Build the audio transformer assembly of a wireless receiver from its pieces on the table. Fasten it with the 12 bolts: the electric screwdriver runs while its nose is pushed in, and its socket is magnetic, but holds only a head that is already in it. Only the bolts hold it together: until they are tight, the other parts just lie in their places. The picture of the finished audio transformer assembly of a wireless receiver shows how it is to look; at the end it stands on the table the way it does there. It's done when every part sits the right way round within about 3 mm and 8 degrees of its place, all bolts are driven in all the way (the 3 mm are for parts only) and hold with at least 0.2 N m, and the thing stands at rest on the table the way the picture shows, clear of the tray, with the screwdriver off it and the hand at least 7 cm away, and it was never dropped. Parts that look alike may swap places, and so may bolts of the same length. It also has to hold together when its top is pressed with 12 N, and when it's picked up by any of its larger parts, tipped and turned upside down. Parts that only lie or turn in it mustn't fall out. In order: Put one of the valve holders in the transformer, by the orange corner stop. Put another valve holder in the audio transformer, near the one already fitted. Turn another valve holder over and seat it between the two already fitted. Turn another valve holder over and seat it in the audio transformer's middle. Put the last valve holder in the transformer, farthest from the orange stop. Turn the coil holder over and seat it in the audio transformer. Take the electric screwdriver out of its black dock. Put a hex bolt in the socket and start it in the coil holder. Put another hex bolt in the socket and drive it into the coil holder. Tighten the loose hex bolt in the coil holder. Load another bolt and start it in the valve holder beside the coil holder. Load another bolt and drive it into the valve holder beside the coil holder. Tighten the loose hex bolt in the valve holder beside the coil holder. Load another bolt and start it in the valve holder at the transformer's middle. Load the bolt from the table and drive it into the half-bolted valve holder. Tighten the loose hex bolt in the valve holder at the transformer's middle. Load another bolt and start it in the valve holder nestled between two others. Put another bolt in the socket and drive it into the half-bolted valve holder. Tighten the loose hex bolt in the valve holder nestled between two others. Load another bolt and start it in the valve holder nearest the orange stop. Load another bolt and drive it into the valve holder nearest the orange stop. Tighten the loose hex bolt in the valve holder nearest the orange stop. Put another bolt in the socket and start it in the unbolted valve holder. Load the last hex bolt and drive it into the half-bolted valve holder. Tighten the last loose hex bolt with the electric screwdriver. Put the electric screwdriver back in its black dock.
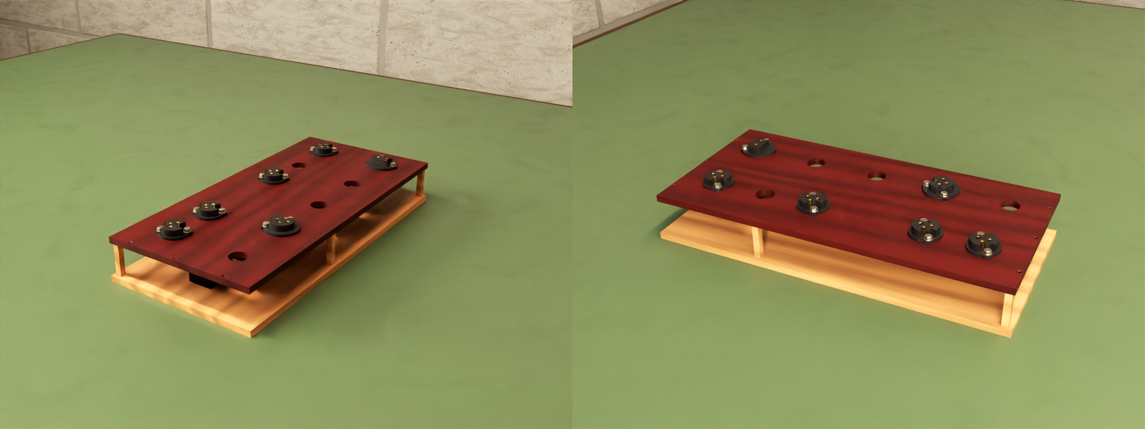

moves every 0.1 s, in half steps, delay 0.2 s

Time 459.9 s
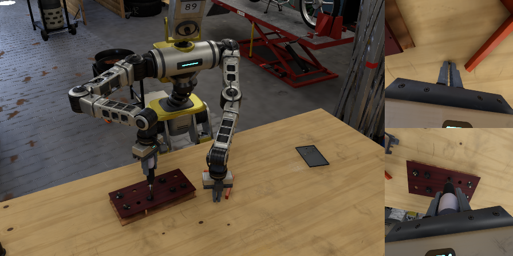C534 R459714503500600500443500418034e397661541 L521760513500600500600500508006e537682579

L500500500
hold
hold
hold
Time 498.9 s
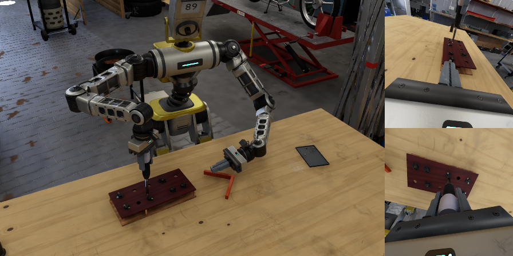C534 R456710505500600501446500416034e394661543 L516734529411520459458499591002e581711621

R510502497
R504500498
R500496500
R499494503
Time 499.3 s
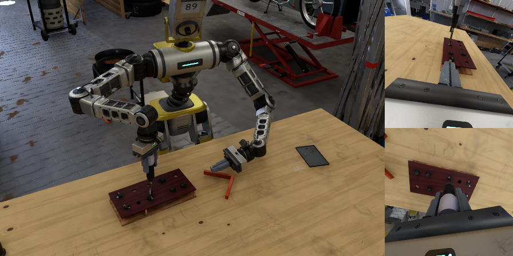C534 R460711503500600500442500418034e397662541 L516734529411520459458499591002e581711621

hold
hold
hold
hold
hold
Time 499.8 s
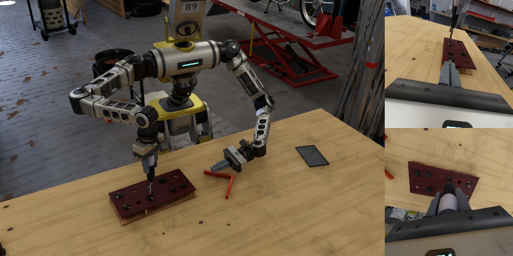C534 R460711502500600500443500418034e398662540 L516734529411520459458499591002e581711621

hold
hold
hold
hold
hold
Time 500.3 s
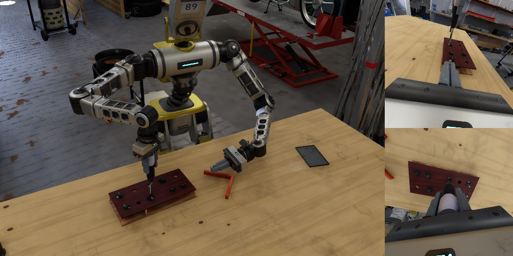C534 R460711503500600500443500418034e398662540 L516734529411520459458499591002e581711621

hold
hold
hold
hold
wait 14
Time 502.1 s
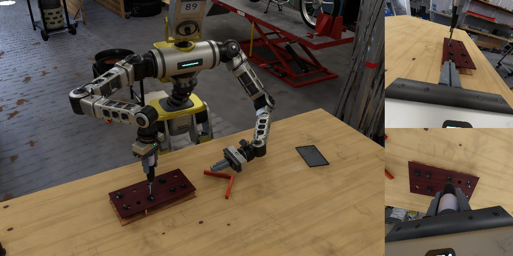C534 R460711503500600500443500418034e398662540 L516734529411520459458499591002e581711621

hold
R498490505
R496484506
R487480511
R479480515
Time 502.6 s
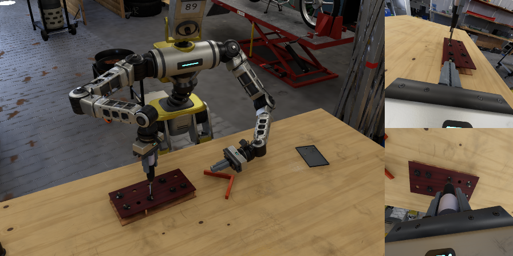C534 R460710503500600500443500418034e398662540 L516734529411520459458499591002e581711621

R478484513
R481490512
R489494510
hold
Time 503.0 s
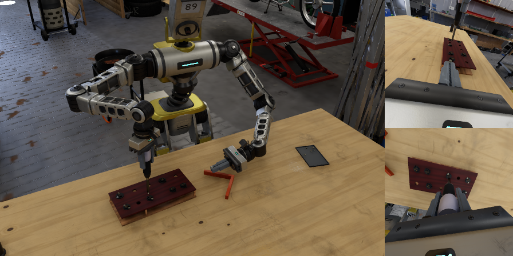C534 R456708505500600500443500418034e395661542 L516734529411520459458499591002e581711621

hold
hold
hold
hold
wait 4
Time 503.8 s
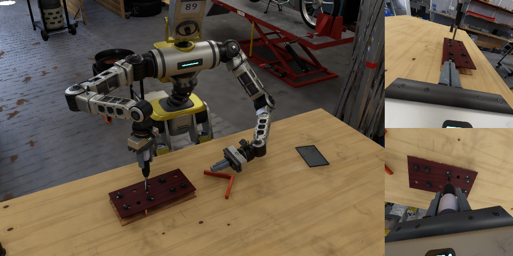C534 R455708505500600500443500418034e394661543 L516734529411520459458499591002e582711621

hold
hold
hold
hold
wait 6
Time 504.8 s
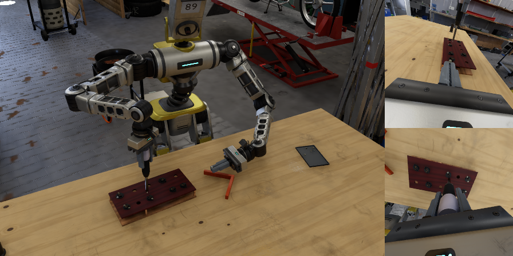C534 R455708505500600500443500418034e394661543 L516734529411520459458499591002e582711621

hold
hold
hold
hold
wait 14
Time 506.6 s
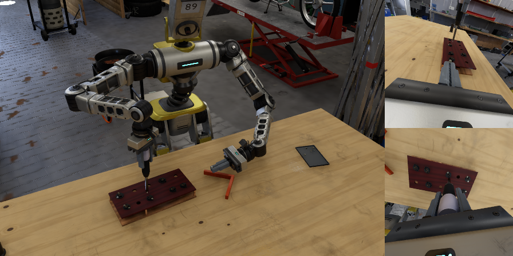C534 R455708505500600500443500418034e394661543 L516734529411520459458499591002e581711621

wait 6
R497498504
R496504502
R499510503
R500514504
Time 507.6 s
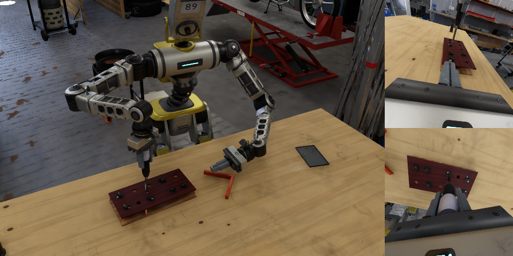C534 R455708505500600500443500418034e393661543 L516734529411520459458499591002e581711621

R500514504
R499510503
R499502503
hold
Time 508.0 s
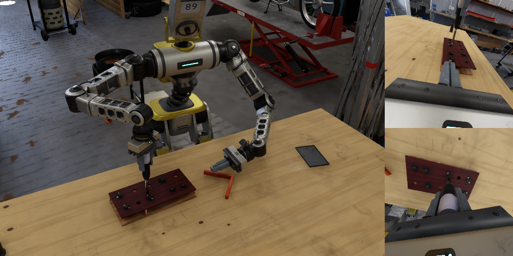C534 R455712506500600500443500418034e393662543 L516734529411520459458499591002e582711621

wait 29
R497498504
hold
hold
R498498501
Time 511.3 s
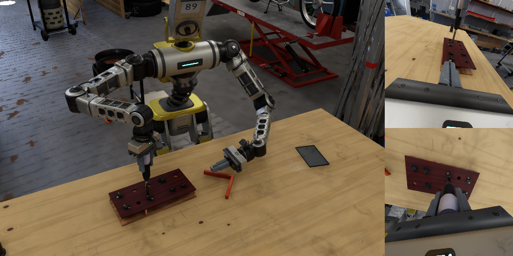C534 R455712506500600500443500418034e393662543 L516734529411520459458499591002e582711621

R498500501
R499504503
R499506503
R499510503
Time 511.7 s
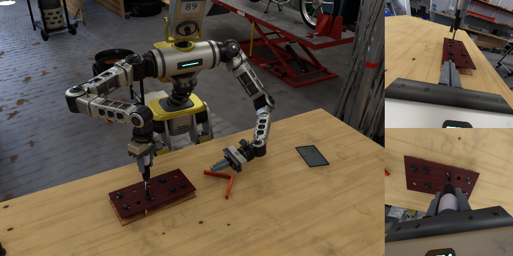C534 R455713505500600500442500418034e393662543 L516734529411520459458499591002e582711621

R499496503
hold
hold
hold
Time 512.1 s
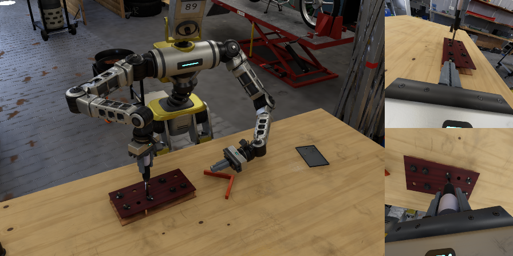C534 R455713505500600500443500418034e394662543 L516734529411520459458499591002e582711621

hold
hold
hold
hold
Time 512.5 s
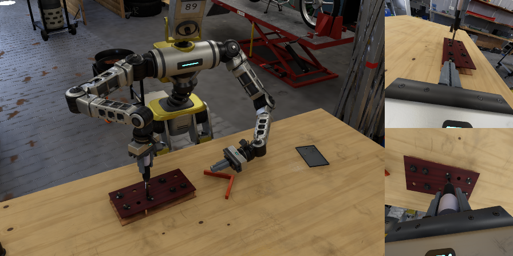C534 R455713505500600500443500418034e394663543 L516734529411520459458499591002e581711621

hold
hold
hold
hold
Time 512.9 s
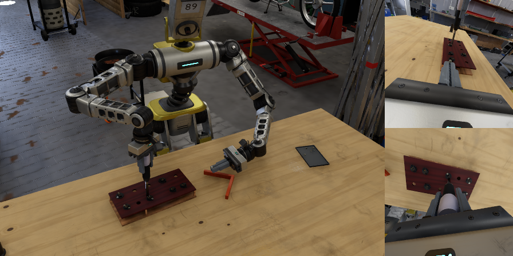C534 R455713505500600500443500418034e394663543 L516734529411520459458499591002e582711621

hold
hold
hold
hold
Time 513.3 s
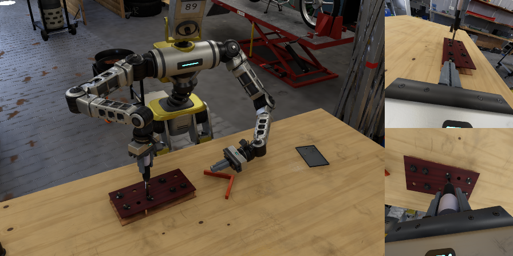C534 R455713505500600500443500418034e394663543 L516734529411520459458499591002e581711621

hold
hold
hold
hold
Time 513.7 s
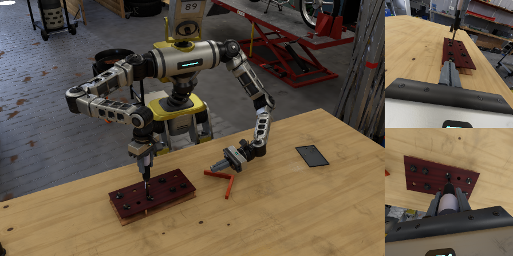C534 R455713505500600500443500418034e394663543 L516734529411520459458499591002e581711621

hold
hold
hold
hold
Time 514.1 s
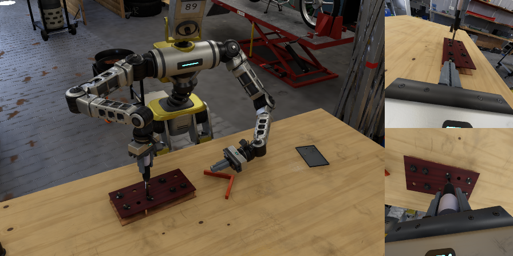C534 R455713505500600500443500418034e394663543 L516734529411520459458499591002e582711621

hold
hold
hold
hold
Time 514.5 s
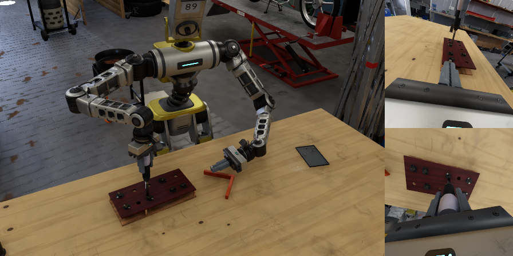C534 R455713505500600500443500418034e394663543 L516734529411520459458499591002e581711621

hold
R497496504
R497500504
R499504503
